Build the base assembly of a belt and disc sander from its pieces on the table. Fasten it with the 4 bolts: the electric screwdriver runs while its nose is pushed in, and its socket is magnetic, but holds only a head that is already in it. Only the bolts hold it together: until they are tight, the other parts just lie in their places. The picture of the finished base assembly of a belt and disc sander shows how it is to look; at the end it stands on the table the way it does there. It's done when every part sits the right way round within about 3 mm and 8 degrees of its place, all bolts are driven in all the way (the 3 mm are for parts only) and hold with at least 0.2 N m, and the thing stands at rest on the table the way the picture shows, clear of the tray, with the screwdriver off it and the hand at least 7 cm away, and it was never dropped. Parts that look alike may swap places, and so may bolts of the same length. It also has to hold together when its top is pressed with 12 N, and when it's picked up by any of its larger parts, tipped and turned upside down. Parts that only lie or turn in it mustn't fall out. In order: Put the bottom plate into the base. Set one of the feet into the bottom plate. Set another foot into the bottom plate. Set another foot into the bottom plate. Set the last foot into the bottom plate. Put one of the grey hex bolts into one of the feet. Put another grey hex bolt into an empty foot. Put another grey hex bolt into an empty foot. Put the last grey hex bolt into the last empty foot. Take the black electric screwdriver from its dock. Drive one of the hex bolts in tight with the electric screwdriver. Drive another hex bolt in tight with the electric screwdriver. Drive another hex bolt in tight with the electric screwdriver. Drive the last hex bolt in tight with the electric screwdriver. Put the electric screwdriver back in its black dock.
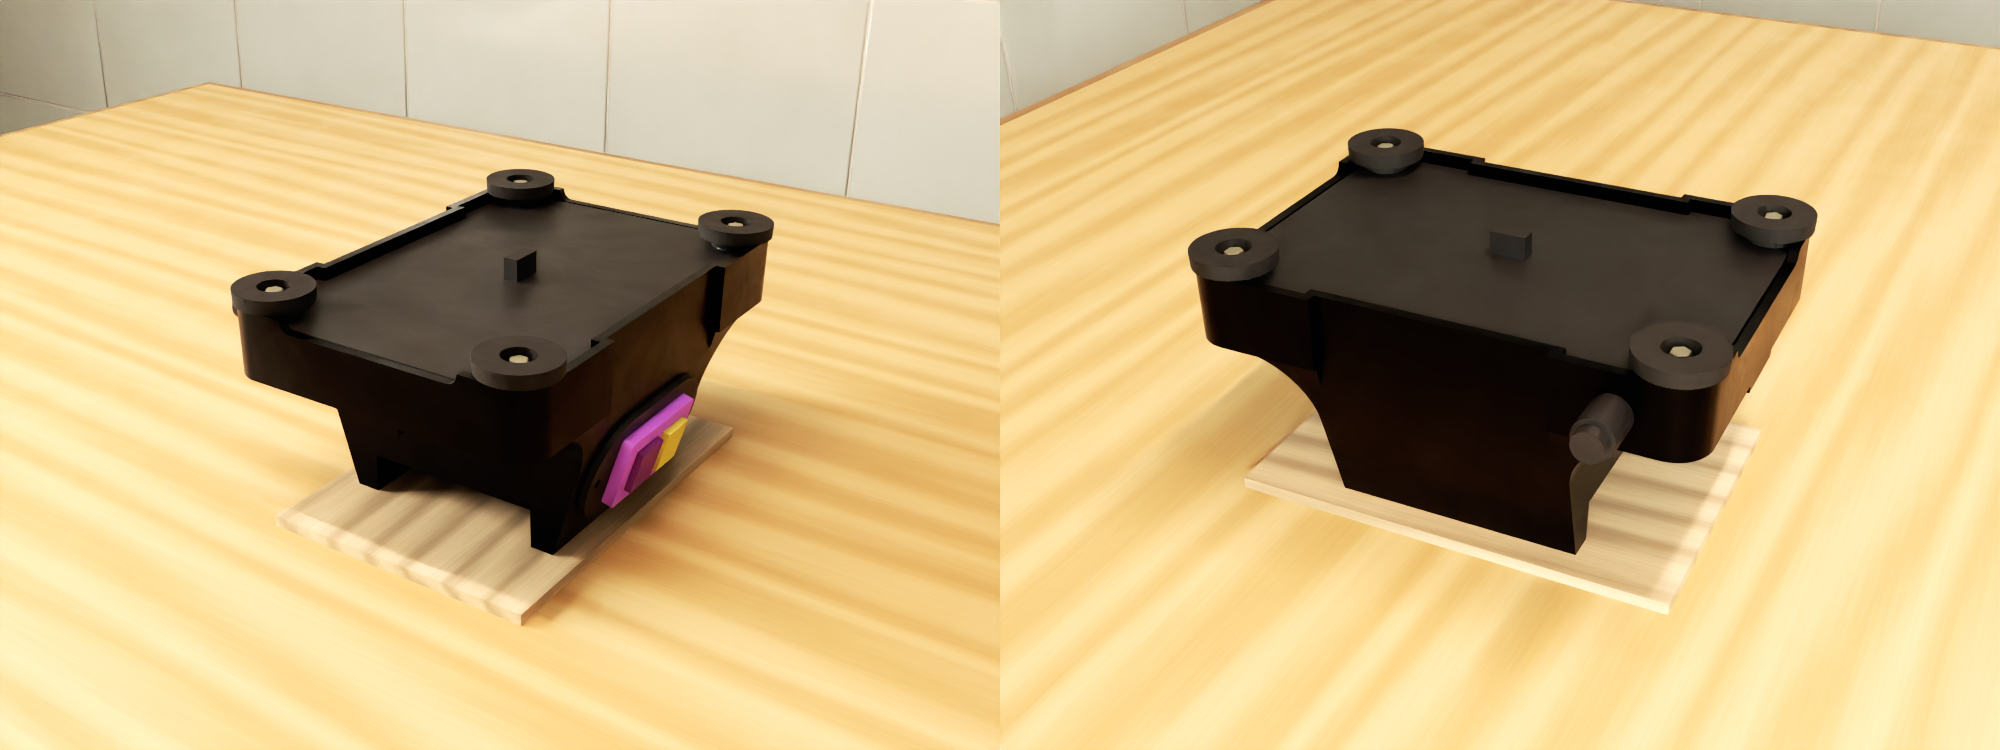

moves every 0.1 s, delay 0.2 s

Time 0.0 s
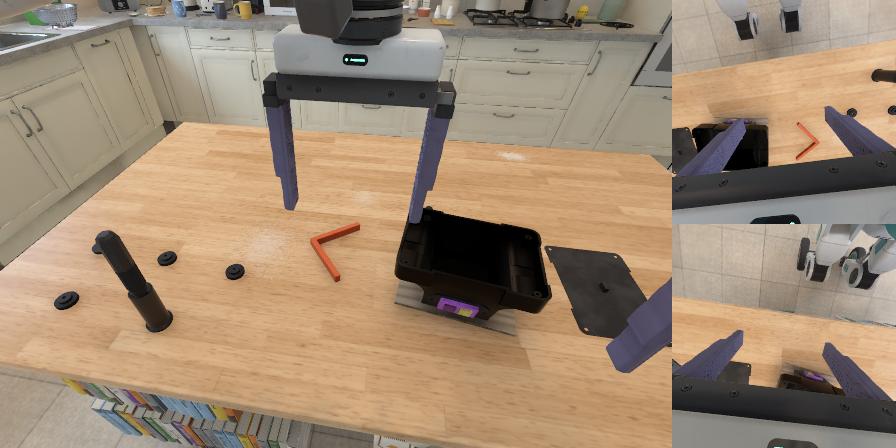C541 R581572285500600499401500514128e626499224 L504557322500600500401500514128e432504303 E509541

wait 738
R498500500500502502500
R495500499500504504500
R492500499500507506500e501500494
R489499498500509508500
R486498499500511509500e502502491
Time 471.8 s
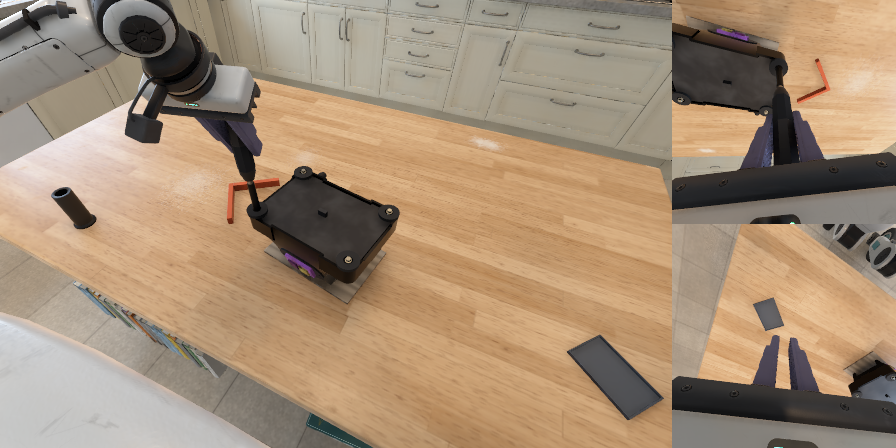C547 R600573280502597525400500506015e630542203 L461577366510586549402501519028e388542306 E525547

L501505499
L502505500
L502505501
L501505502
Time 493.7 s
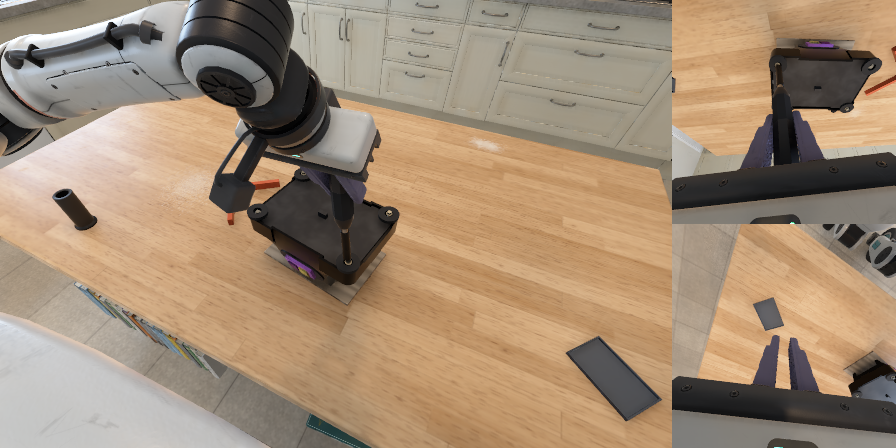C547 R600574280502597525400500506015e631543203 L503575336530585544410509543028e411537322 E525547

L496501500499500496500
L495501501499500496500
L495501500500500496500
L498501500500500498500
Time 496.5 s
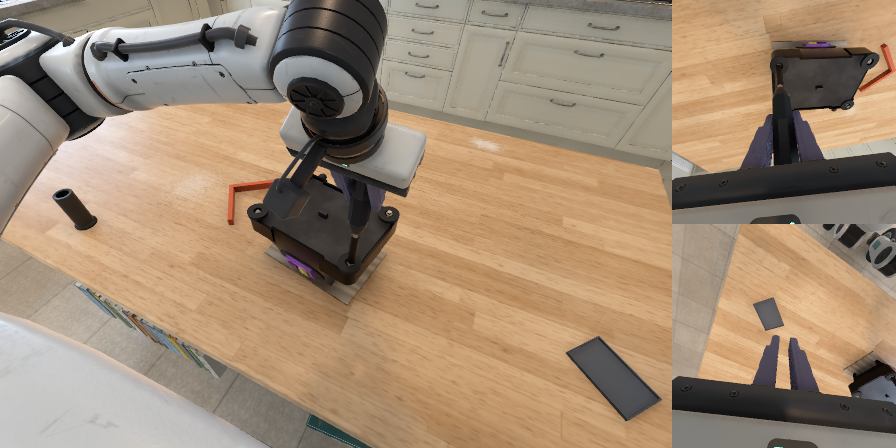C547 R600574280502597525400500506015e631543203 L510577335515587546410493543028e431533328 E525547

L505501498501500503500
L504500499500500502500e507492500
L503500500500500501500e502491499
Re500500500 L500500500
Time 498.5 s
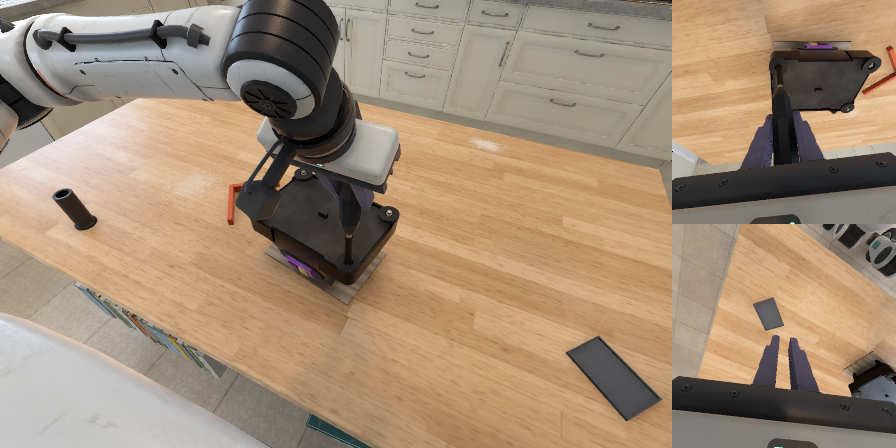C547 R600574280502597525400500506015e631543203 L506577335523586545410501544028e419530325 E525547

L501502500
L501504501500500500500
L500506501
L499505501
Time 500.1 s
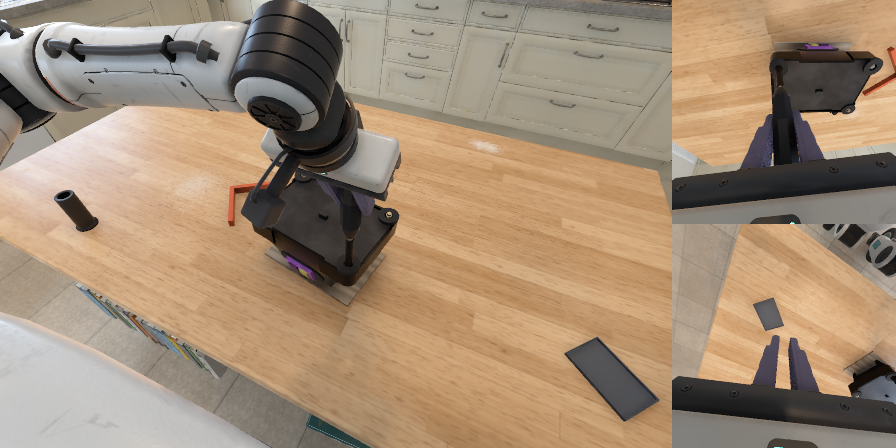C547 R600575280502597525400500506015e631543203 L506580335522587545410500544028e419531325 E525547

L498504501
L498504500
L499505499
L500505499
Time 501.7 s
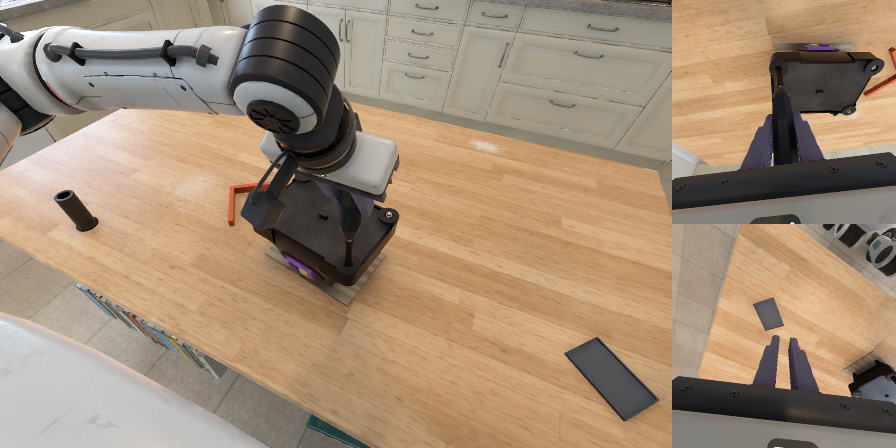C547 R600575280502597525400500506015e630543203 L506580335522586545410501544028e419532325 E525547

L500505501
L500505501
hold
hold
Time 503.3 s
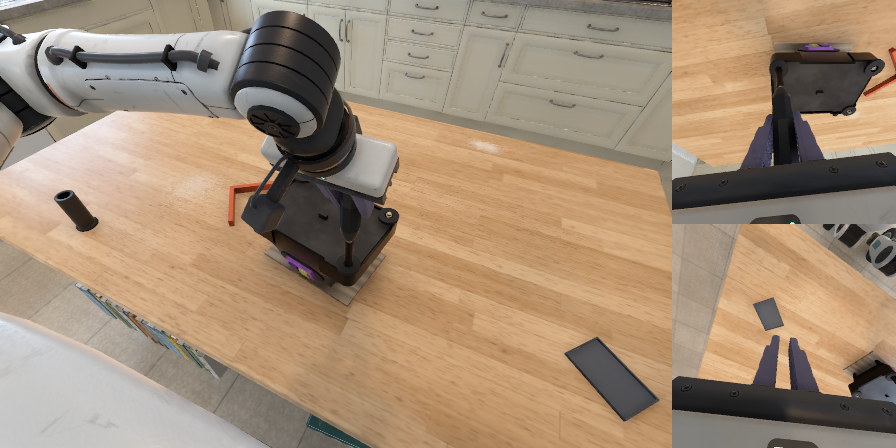C547 R600575280502597525400500506015e630543203 L506581335522586545410500543028e419532325 E525547

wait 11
L500501501
L500494501
L502483504500499501500
L505472509501498500500
L513469519502495500500
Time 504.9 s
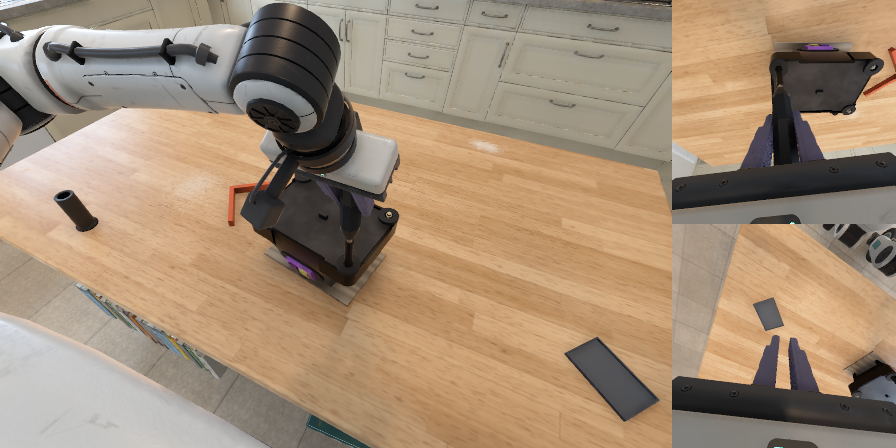C547 R600575280502597525400500506015e630543202 L506579335522587545410500543028e420531325 E525547

L521478530501491500500
L527486539500489499500
L528492541500489499500e533493504
L527497539501490499500
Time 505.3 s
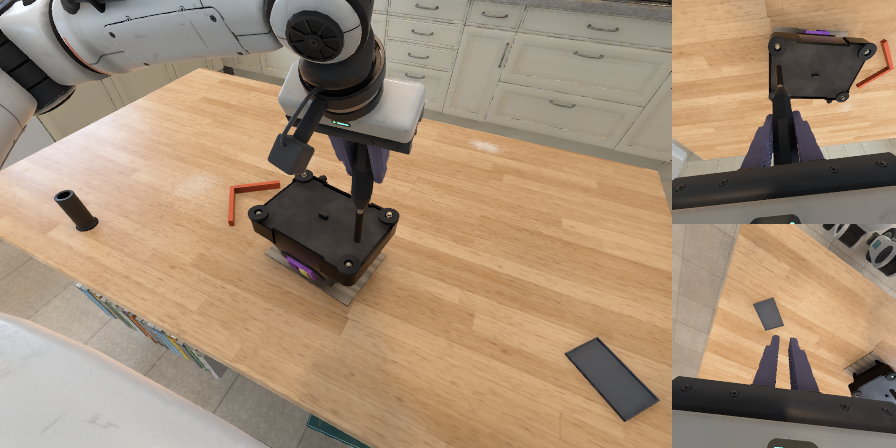C547 R600575280502597525400500506015e630543203 L513569346516587547406499534028e431526327 E525547

L524502535502491499500
L517508526501494500500
L510512515501497500500
L504509506
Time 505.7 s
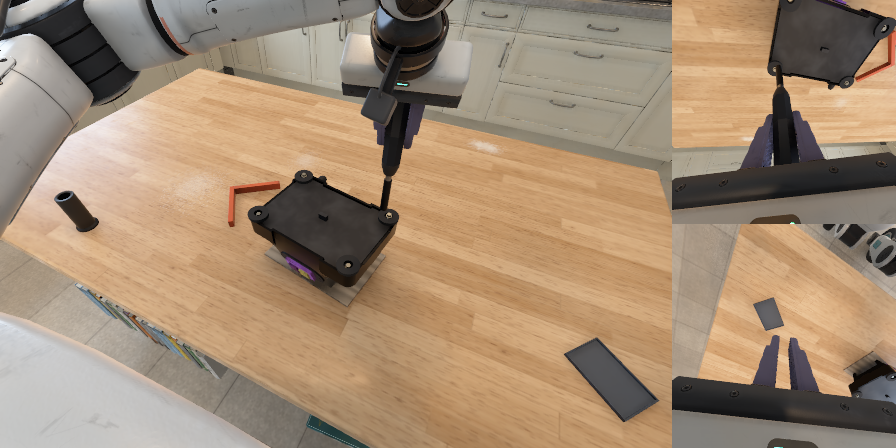C547 R600576280502597525400500506015e630543202 L523569362509587549402500520028e444526328 E525547

L501503501
hold
hold
hold
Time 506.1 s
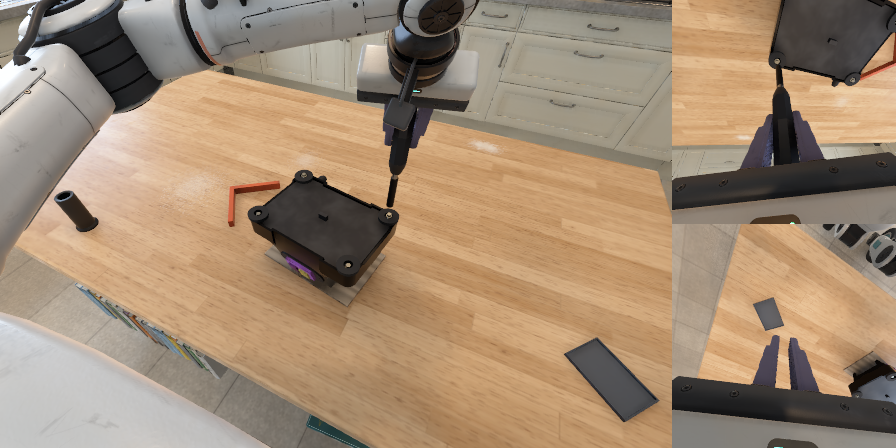C547 R600576280502597525400500506015e630543202 L525572365509586550402500518028e445527328 E525547

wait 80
L499501499500500499500
L498503498501500498500
L498504497502500498500
L498504497
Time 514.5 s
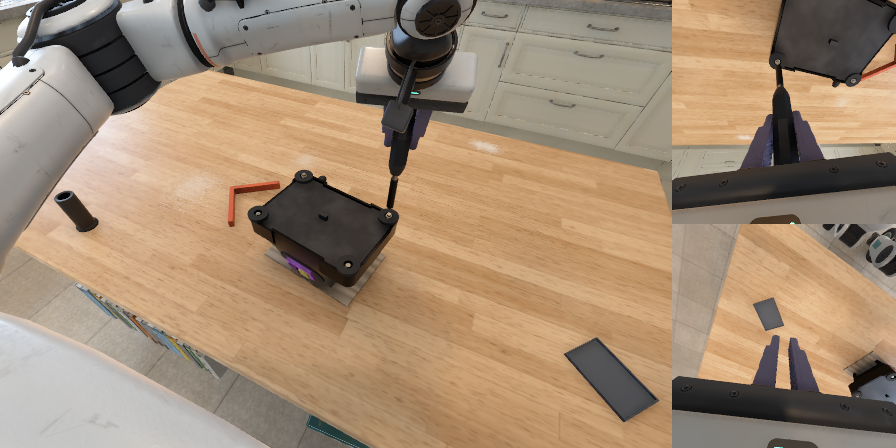C547 R600576280502597525400500506015e630543202 L524573364510586550402501518028e443528329 E525547

L498503498501500499500
L498503498501500499500
L498503497502500499500
L498503497502500498500
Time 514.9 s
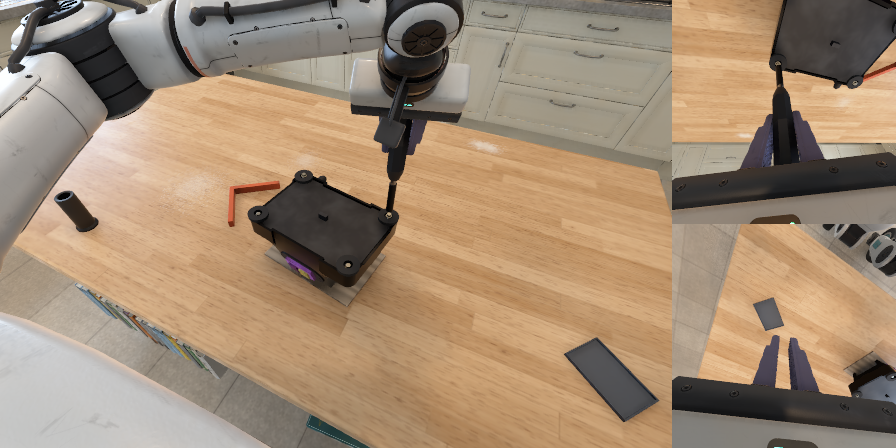C547 R600576280502597525400500506015e630543202 L524575363512585552402502519028e441530329 E525547

L497502497502500498500
L497501497503500498500e491499499
Re500501500 L497501496503500497500
L497501496502500497500e492502500
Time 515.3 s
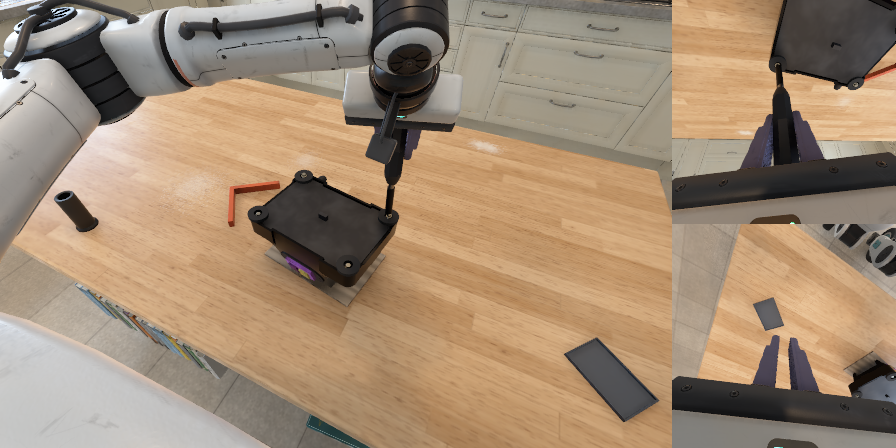C547 R600575280502597525400500506015e631543203 L523575362514582555402504519028e438529328 E525547

L497500496502500497500
L497502496503500498500
L497500497503500498500
L498501498502500498500
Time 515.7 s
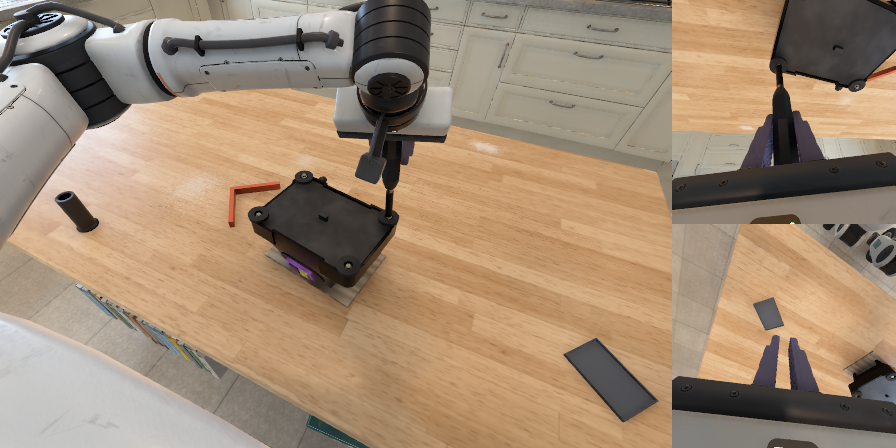C547 R600576280502597525400500506015e630543202 L521577361518579559402508519028e435532328 E525547

hold
L501501501
L502500503
L503500504
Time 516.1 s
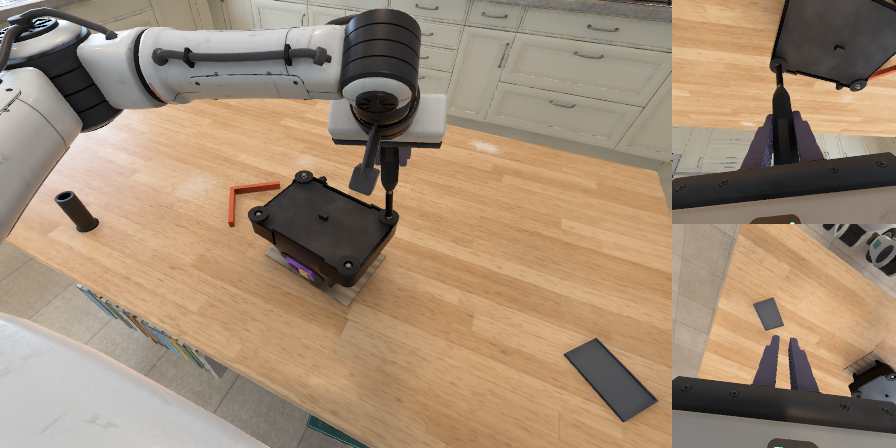C547 R600576280502597525400500506015e630543202 L521578360519577560402509519028e434533328 E525547

L503500504
L503500503500500501500
L503500503500500501500
L503501504499500501500
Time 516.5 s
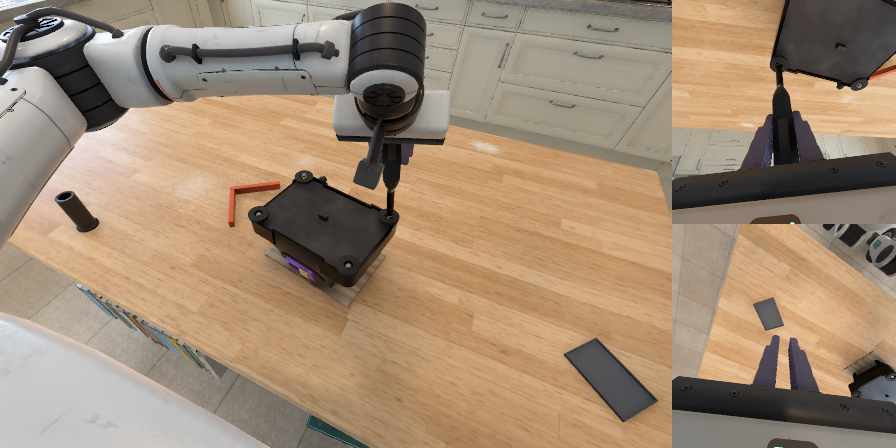C547 R600576280502597525400500506015e631544202 L522578362518579559402508519028e435532329 E525547

L504501505499500501500
L504501505498500502500
L504501505498500502500
L504501505498500502500
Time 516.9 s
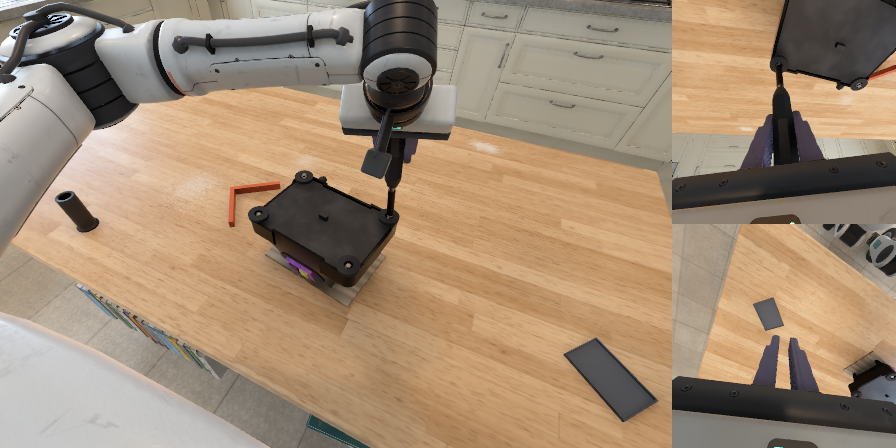C547 R600576280502597525400500506015e631544202 L523578363515582556402505519028e438532329 E525547

L504501505499500502500
L504502505499500502500
L504502505498500502500
L504502505498500502500
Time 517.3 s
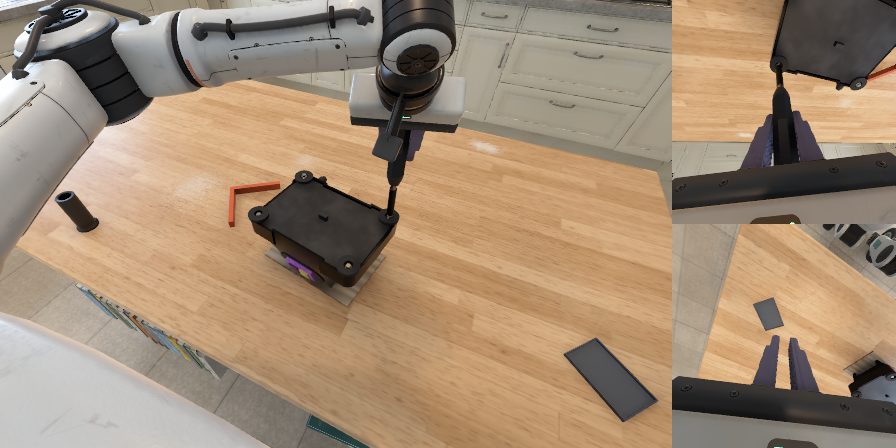C547 R600576280502597525400500506015e630543202 L525578365512585552402502519028e442531329 E525547

L504502505499500502500
L504502505499500502500
L504502505498500502500
L504502505498500502500
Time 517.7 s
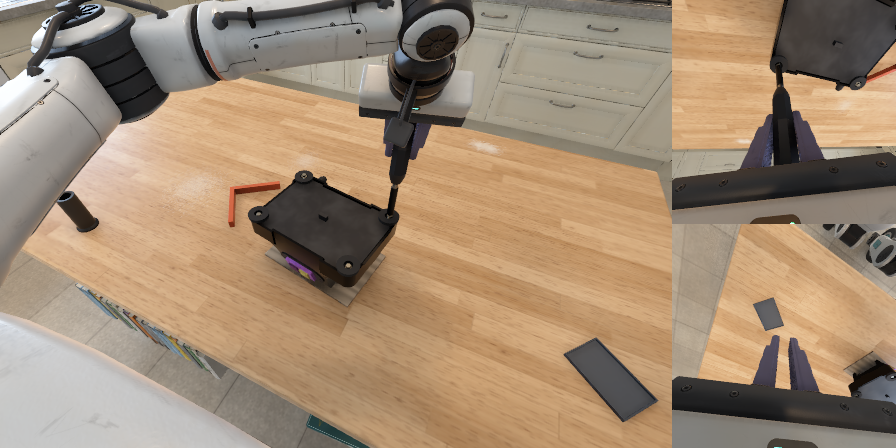C547 R600576280502597525400500506015e630543203 L526578366508587548402499518028e446530329 E525547

L504502505499500502500
L504503505499500502500
L504503505498500502500
L504503505498500502500
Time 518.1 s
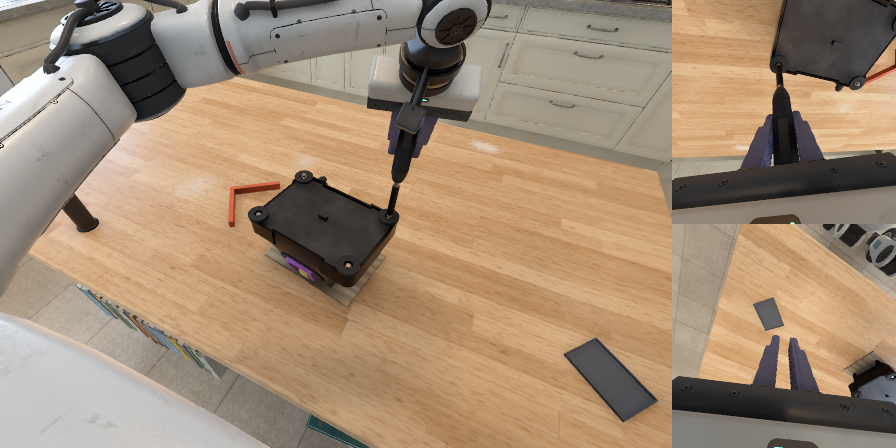C547 R600576280502597525400500506015e630543202 L528578368504590544402495518028e451529328 E525547

L504503504499500502500
L503503504499500501500
L502503503499500501500
L501503502
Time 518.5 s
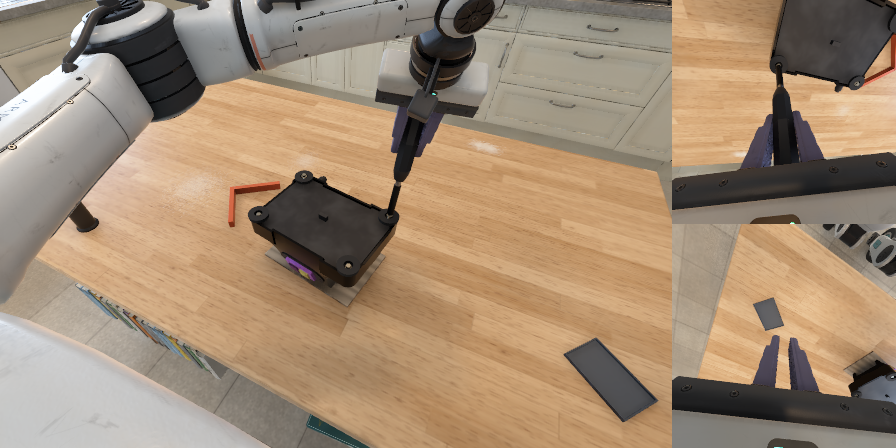C547 R600576280502597525400500506015e630543203 L529579369500592540402492519028e456529328 E525547

L499503499502501499500
L497502498503501498500
L496502497502500497500
L496503497502499498500
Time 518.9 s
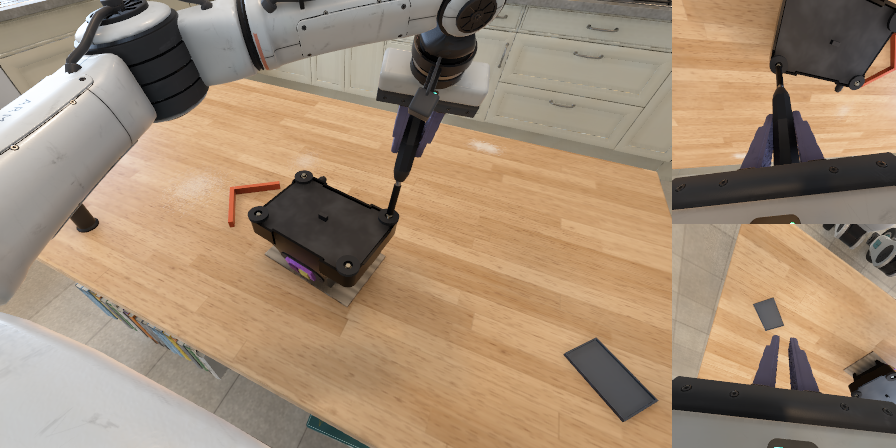C547 R600576280502597525400500506015e630543202 L529579369501591541402493519028e455529328 E525547

L497503496502500499500e491499501
L496503496502500499500
L495502497501500498500
L496499497502500498500
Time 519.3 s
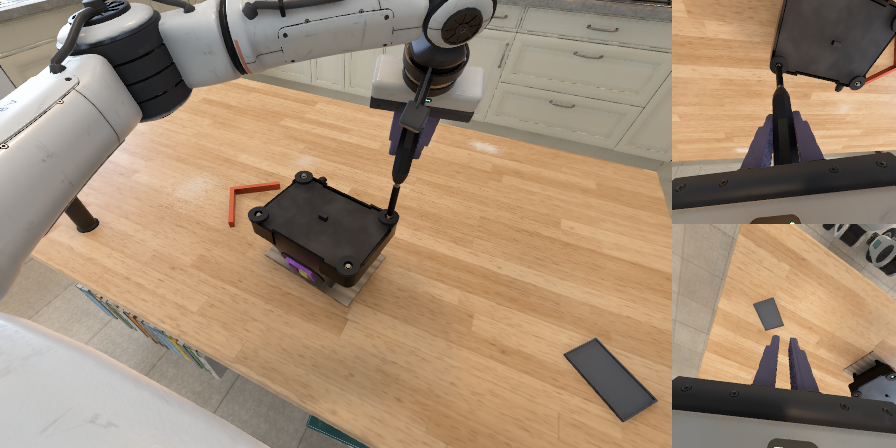C547 R600576280502597525400500506015e630544202 L527580367504590544402495519028e450530328 E525547

L496500496502500499500
L496500496502500499500
L495500496502500499500
L495500496502500499500
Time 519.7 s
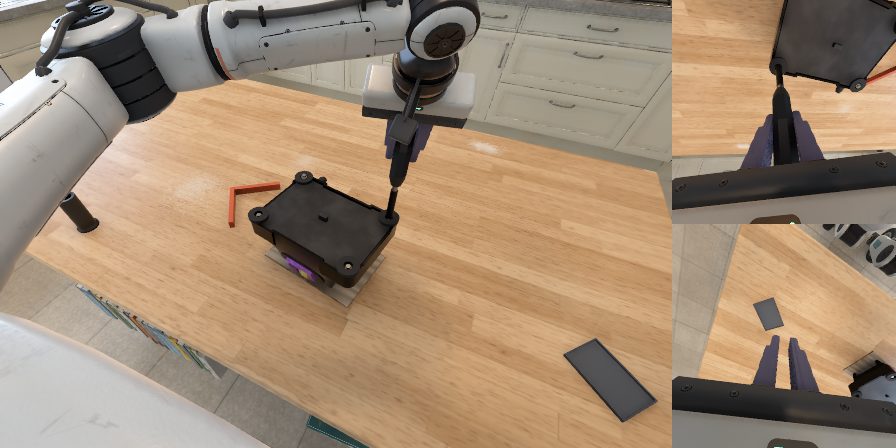C547 R600576280502597525400500506015e630544202 L526580366508588547402499519028e446530329 E525547

L497500497
L499501498501500500500
L500501499
L500501500
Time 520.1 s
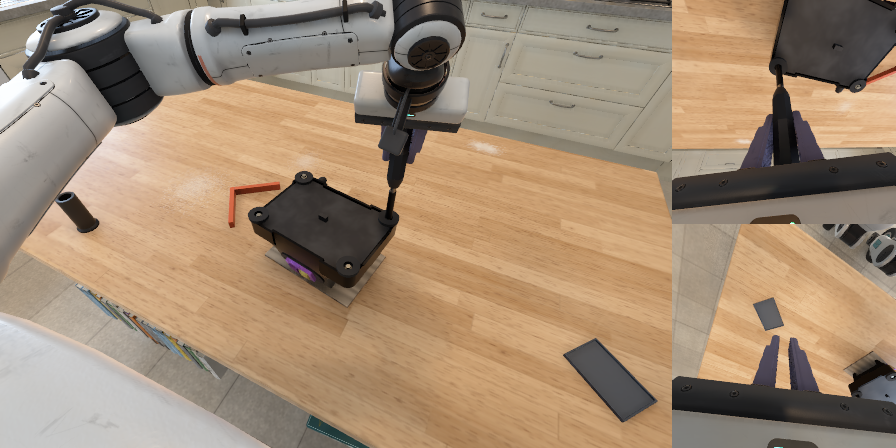C547 R600576280502597525400500506015e630544202 L525579364510586550402501519028e443531329 E525547

L501502501
L501504502
L500505502
L499505501
